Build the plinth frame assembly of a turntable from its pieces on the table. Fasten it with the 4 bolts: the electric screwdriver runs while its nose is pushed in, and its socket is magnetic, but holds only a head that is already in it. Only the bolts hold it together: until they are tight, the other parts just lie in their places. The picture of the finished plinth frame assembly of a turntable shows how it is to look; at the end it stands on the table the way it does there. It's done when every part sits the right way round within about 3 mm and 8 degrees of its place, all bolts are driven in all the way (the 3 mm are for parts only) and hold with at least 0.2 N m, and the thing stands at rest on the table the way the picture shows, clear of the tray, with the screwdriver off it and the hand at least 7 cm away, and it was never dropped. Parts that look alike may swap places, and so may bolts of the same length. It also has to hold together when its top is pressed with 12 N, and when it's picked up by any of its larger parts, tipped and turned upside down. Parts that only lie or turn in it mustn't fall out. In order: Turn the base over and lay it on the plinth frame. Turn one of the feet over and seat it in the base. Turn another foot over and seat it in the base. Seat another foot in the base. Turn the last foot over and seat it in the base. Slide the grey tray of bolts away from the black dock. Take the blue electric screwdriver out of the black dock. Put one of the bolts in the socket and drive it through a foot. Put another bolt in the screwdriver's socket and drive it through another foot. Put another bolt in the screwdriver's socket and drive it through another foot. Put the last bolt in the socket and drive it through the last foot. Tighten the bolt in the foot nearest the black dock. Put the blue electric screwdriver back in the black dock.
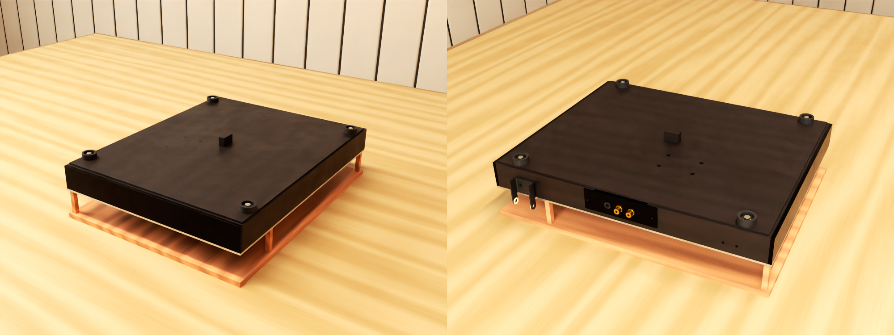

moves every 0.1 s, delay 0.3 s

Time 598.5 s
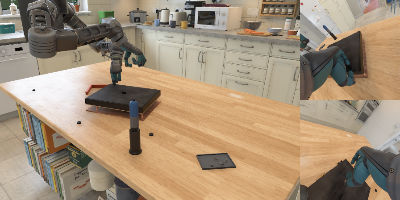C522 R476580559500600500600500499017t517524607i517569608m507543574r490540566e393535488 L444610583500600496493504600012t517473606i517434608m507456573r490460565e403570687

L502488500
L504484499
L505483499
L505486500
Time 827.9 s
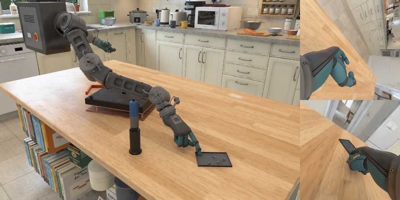C522 R526630449510599487554484417000t533578595i529622616m506540564r490538559e430569520 L425583723570499429449429451016t517475606i517431607m506456574r490460566e288553746

R493508515504501504500i501477510
R492508517504501504500i501474511
R492507518504501503500i500472511
R492508517504500503500i500470512
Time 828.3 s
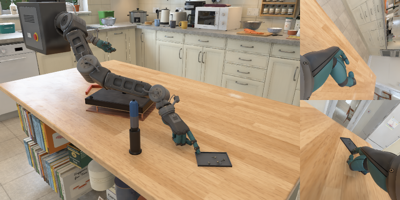C522 R525630452508599490552487416000t533578595i530626613m506540564r490538559e428571520 L425583723570499429449429451016t517475606i517431607m506456574r490460566e288553746

R491509515504500503500i499469511
R492510513i498468511
R492511511503500503500i497467511
Ri496466510
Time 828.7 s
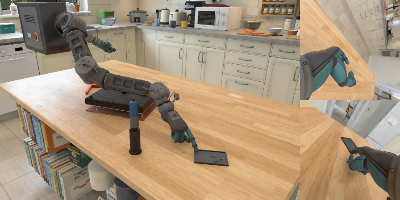C522 R524629456507599492550490414000t533578595i531623615m506540564r490538559e425572520 L425583723570499429449429451016t517475606i517431607m506456574r490460566e288553746

Ri496464510
Ri495463510
Ri495462509
hold
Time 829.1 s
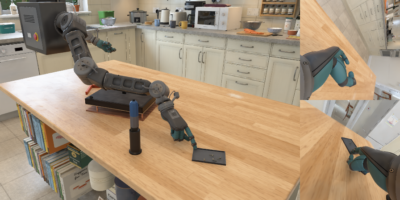C522 R523628458507599492549490414000t533578595i532620616m506540564r490538559e424573520 L425583723570499429449429451016t517475606i517431607m506456574r490460566e288553746

hold
Ri495464508
hold
hold
hold
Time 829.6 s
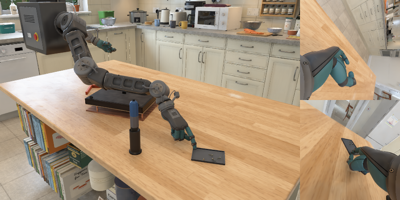C522 R524628458507599492550490414000t533578595i531617618m506540564r490538559e424573520 L425583722570499429449429451016t517475606i517431607m506456574r490460566e288553746

R490514508503500504500
hold
Ri495465508
hold
hold
hold
hold
hold
hold
hold
hold
hold
hold
Ri496466508
hold
hold
hold
hold
hold
hold
hold
hold
hold
hold
hold
hold
Ri495466509
hold
hold
hold
hold
Ri496465508
hold
hold
hold
Ri496464508
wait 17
R489515509
R489515511
R489515515504501504500
R489515519504502504500
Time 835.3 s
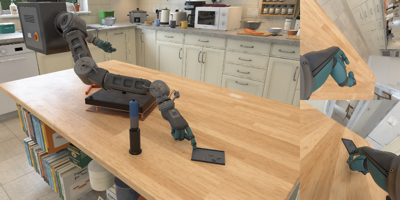C522 R524628458507599492550490414000t533578595i530617618m506540564r490538559e424573520 L425583722570499429449429451016t517475606i517431607m506456574r490460566e288553746

R488515523504503504500i496461508
R488516527504504504500i497464507
R490515530504504504500i497464507
R493515532505505505500i497464506
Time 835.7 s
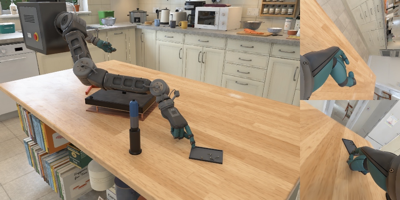C522 R524628461507599492548490413000t533578595i528615619m506540564r490538559e423574520 L425583722570499429449429451016t517475606i517431607m506456574r490460566e288553746

R495515535506505505500i498464506
R497515537506505504500
R497515538505504504500e504504505
R499515538505504504500i500465506
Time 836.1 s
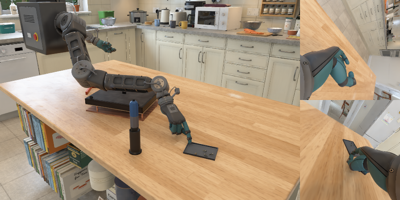C522 R523627468506599491543490410000t533578595i527614620m506540564r490538559e421577522 L425583722570499429449429451016t517475606i517431607m506456574r490460566e288553746

R499515538505504505500
R499515539506503504500
R500514540506502504500i501465506
R500514540506502504500
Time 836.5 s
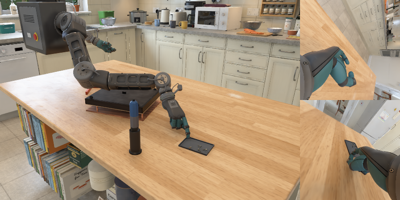C522 R524627479505599491534490407000t533578595i526613620m506540564r490538559e422578524 L425583722570499429449429451016t517475606i517431607m506456574r490460566e288553746

R501513540506502504500
R502513539505501504500i502465506
R503513538505500503500
R504513537505500503500
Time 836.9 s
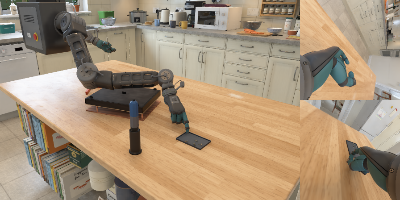C522 R526627489505600492529491405000t533578595i527613620m506540564r490538559e424581527 L425583722570499429449429451016t517475606i517431607m506456574r490460566e288553746

R505513536506501503500e512502509
R506512536i501465506
R506512535506500503500
R506512535505500503500i502466506
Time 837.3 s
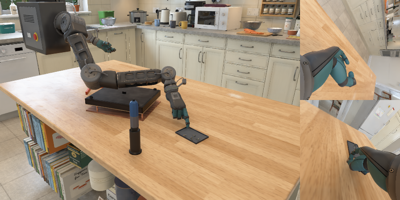C522 R528627501504600491524491403000t533578595i528613620m506540564r490538559e427582530 L425583722570499429449429451016t517475606i517431607m506456574r490460566e288553746

R506513536505500503500
R508513536
R508513537506499503500
R507512537506499503500
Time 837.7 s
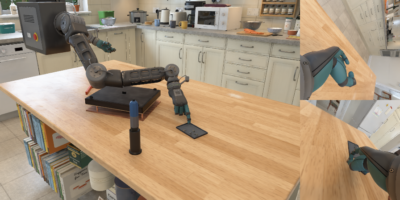C522 R532627511504600491520491402000t533578595i529612620m506540564r490538559e432583534 L425583722570499429449429451016t517475606i517431607m506456574r490460566e288553746

R506512538506499503500
R505513538
R506514537505498503500
R506514537e511501514
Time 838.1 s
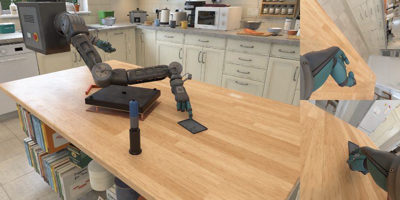C522 R536627521504600492517491402000t533578595i529612620m506540564r490538559e437583539 L425583722570499429449429451016t517475606i517431607m506456574r490460566e288553746

R505515539506498503500
R503515541
R502514541i500466507
R501513539i500466507
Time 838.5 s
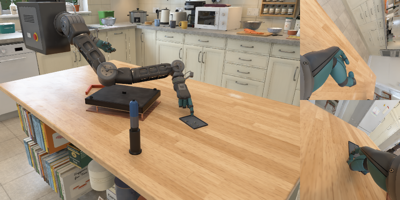C522 R539627531503600491516491402000t533578595i530613620m506540564r490538559e442583544 L425583722570499429449429451016t517475606i517431607m506456574r490460566e288553746

R500512533
R500512526
R499512519i499465507
R497512514i499465507
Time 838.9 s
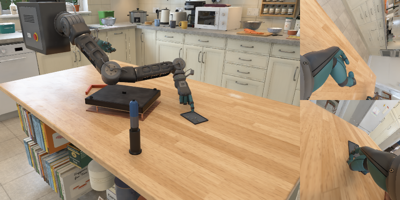C522 R541627542503600492515491402000t533578595i530614619m506540564r490538559e446584550 L425583723570499429449429451016t517475606i517431607m506456574r490460566e288553746

hold
Ri498464507
hold
hold
hold
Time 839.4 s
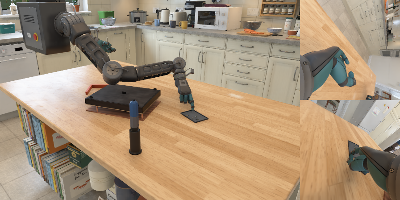C522 R541627545503600492515492402000t533578595i531614620m506540564r490538559e447584552 L425583722570499429449429451016t517475606i517431607m506456574r490460566e288553746

hold
hold
Ri497464506
hold
hold
hold
hold
hold
hold
hold
hold
hold
hold
hold
hold
hold
Ri497465506
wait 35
Ri498465506
hold
hold
hold
hold
hold
R495512511
R495511510
R495509508
R496507506
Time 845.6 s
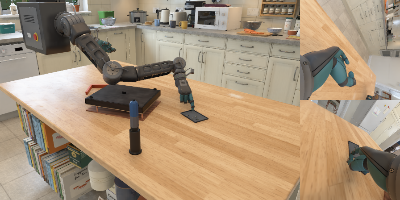C522 R542627545503600492516492402000t533578595i529613620m506540564r490538559e447584552 L425583722570499429449429451016t517475606i517431607m506456574r490460566e288553746

R496505505i497466506
R496503506504498502500
R496502506
R496502507
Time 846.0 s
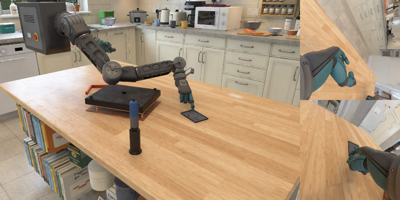C522 R541627544503600493516492402000t533578595i530612620m506540564r490538559e447584551 L425583723570499429449429451016t517475606i517431607m506456574r490460566e288553746

R497502507
Ri496475503
Ri497480502
Ri497483502
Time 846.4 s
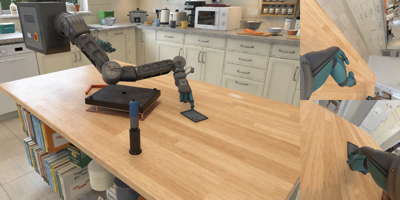C522 R541625543502600494517494402000t533578595i530603623m506540564r490538559e446584550 L425583723570499429449429451016t517475606i517431607m506456574r490460566e288553746

Ri497484502
Ri497485502
Ri497487502
Ri497488502
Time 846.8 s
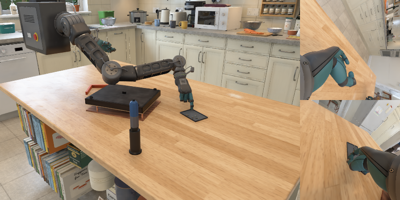C522 R541625543502600495517494402000t533578595i529599624m506540564r490538559e446583550 L425582723570499429449429451016t517475606i517431607m506456574r490460566e288553746

Ri498489502
Ri498491501 L499499502
R497505505i498492501e499498500 L499497502
Ri498492501 L499493502
Ri498491502e499491502 L499488501e500488500
Ri498492502e498487504 L499485501e500484500
Ri499493502e498484505 L499482501e500480500
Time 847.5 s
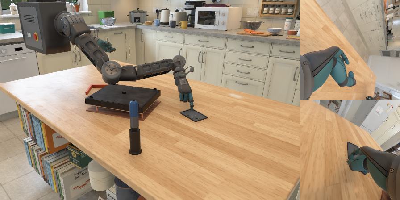C522 R541625544502600495518495402000t533578595i528603623m506540564r490538559e446583550 L425582723570499429449429451016t517475606i517431607m506456574r490460566e288553746

Ri499494502e498485506 L499482501e500481500
Re498484506 L499480501e500479500
Ri499494502e499483506 L499479501e500479500
Re499483506 L499481501e500480500
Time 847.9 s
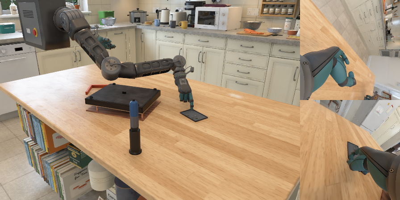C522 R541625544502600495518495402000t533578595i528604623m506540564r490538559e446578550 L425576723570500429449429451016t517475606i517431607m506456574r490460566e288547746

Ri499494501e499485506 L499482501
Ri499495501e500487505 L499485501
Ri499496501 L500488501
R498503502i499498501e500494503 L500492500
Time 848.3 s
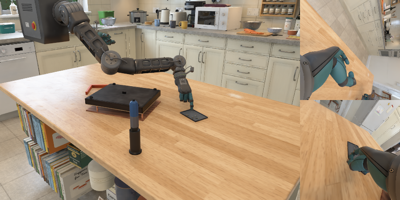C522 R541625544501600496518495402000t533578595i528605623m506540564r490538559e446571553 L424567723570500429449429451016t517475606i517431607m506456574r490460566e288539746

Ri499499500 L499496500
Ri499499500
Ri499499500
Ri499500500
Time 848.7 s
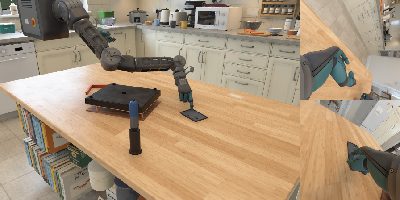C522 R541625544501600495518495402000t533578595i528606623m506540564r490538559e446567554 L425562723570500429449429451016t517475606i517431607m506456574r490460566e288534746

Ri499500500
Ri500501500
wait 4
Re503492492
Re506485485
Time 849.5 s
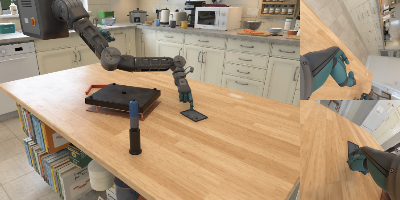C522 R540626545501600496518496402000t533578595i528609622m506540564r490538559e446567554 L424562724570500429449429451016t517475606i517431607m506456574r490460566e288533746

Ri500499500e508482482
Re508482483
Ri501500500e508482485
Re507485489
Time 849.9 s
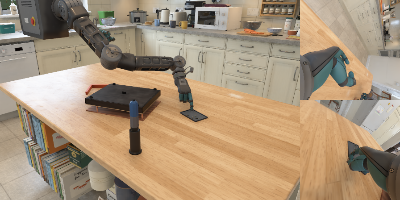C522 R540626545501600496518495402000t533578595i528610622m506540564r490538559e447564551 L424562724570500429449429451016t517475606i517431607m506456574r490460566e288533746

hold
hold
hold
hold
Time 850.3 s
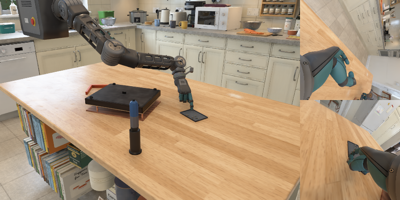C522 R540626545501600496518495402000t533578595i529610621m506540564r490538559e450557545 L424563723570500429449429451016t517475606i517431607m506456574r490460566e288533746

hold
hold
Ri499499500
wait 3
R500502501i499498501
R500503501
R500505501i500498501
R499508501
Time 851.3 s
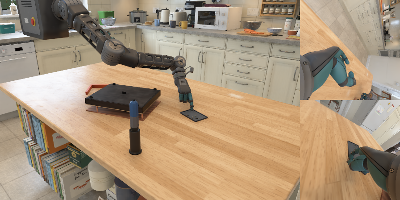C522 R540626545501600496518496402000t533578595i529610621m506540564r490538559e450557545 L424562724570500429449429451016t517475606i517431607m506456574r490460566e288533746

R498510502502500501500
R498512503
R498513504
R498513505i503494503
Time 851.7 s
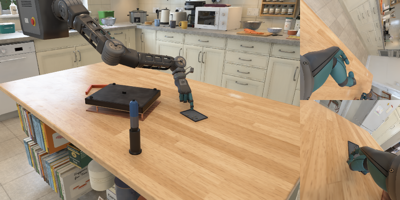C522 R541626545502600495518494402000t533578595i527612621m506540564r490538559e450557546 L424562724570500429449429451016t517475606i517431607m506456574r490460566e288533746

R498512506i503493503
R498512506
R498511508i504488505
R499510511i503484506
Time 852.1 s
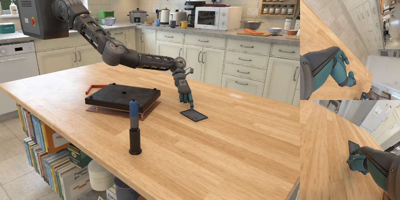C522 R541627547503600493517493402000t533578595i526618618m506540564r490538559e451558548 L425563723570500429449429451016t517475606i517431607m506456574r490460566e288533746

R499509515505498502500i504482507
R499509520505497502500i504479508
R498508526505495502500i504476510
R498506532505494502500i504472511
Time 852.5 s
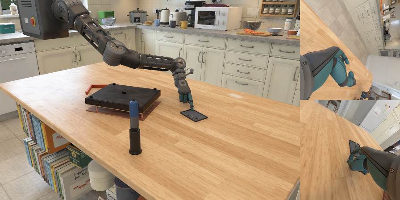C522 R541628548503600493516493402000t533578595i526622616m506540564r490538559e451558550 L425563723570499429449429451016t517475606i517431607m506456574r490460566e288533746

R498505538505493502500i503469512
R498505540504493502500i503466513
R497507542504492501500i503464513
R495509541504491501500i503464512
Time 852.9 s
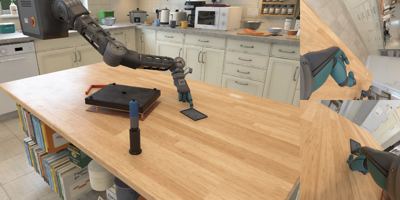C522 R541629554502600494519493402000t533578595i528626613m506540564r490538559e451560552 L425563722570499429449429451016t517475606i517431607m506456574r490460566e288533746

R494509542504491502500i502461512
R493508543504491502500i501460512
R492508544504490502500i500458512
R491508542504490502500i500457511
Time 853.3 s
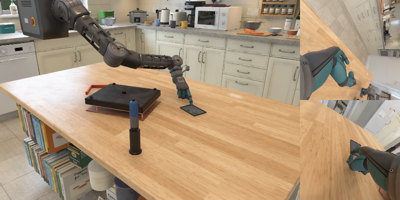C522 R540628564503600494526493404000t533578595i530624614m506540564r490538559e451561555 L425563722570499429449429451016t517475606i517431607m506456574r490460566e288533746

R489509540504490503500i499459510
R486511538504490504500i498464508e498504504
R485512537504489504500i497464507
R485512537505489504500
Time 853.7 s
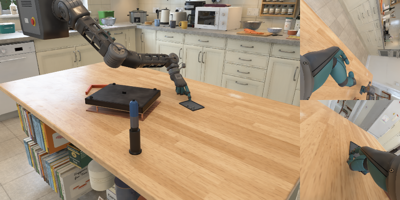C522 R539627577504600493534492406000t533578595i532615619m506540564r490538559e451563558 L425563723570499429449429451016t517475606i517431607m506456574r490460566e288533746

R484512539505489504500i497464507
R484512540505488504500i497464507
R483512540505487504500
R482512538505487505500
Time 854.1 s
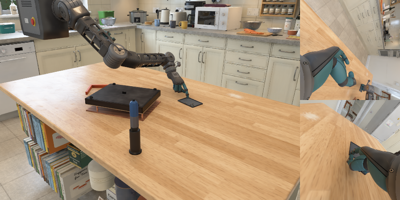C522 R536627586505600493544492410000t533578595i531615619m506540564r490538559e451564559 L425563722570499429449429451016t517475606i517431607m506456574r490460566e288533746

R479513536504487505500i498464507
R478513535504487505500
R476512534504487505500
R474511532504487505500
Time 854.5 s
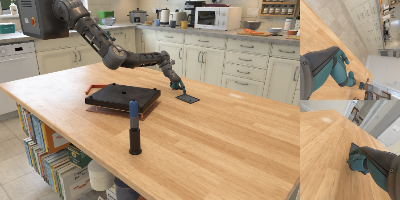C522 R533627597506600494555492417000t533578595i529614619m506540564r490538559e449566560 L425563723570499429449429451016t517475606i517431607m506456574r490460566e288533746

R474511531504487505500
R474510532503487505500i499464507
R474511532503487505500i499464506e497502500
R474511531502487505500
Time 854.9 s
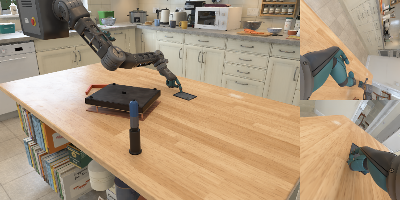C522 R527627606507600495566492425000t533578595i529614620m506540564r490538559e447567559 L425563723570499429449429451016t517475606i517431607m506456574r490460566e288533746

R473512530502487504500i500464506
R472513530502487504500
R471513531503487505500
R471513530502488505500
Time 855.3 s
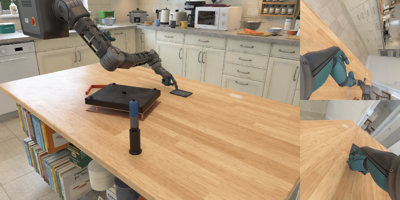C522 R521627614508600494575491435000t533578595i528612620m506540564r490538559e446568559 L425563723570499429449429451016t517475606i517431607m506456574r490460566e288533746

R473512527502489505500i501465506
R475513523502490505500
R480512516502491505500
R484510510
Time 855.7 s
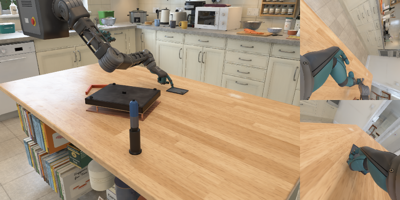C522 R515627621510599495582489444000t533578595i528612620m506540564r490538559e445569559 L425563723570499429449429451016t517475606i517431607m506456574r490460566e288533746

R488507507501495506500i501466506
R489505506
R490501505
R491497504
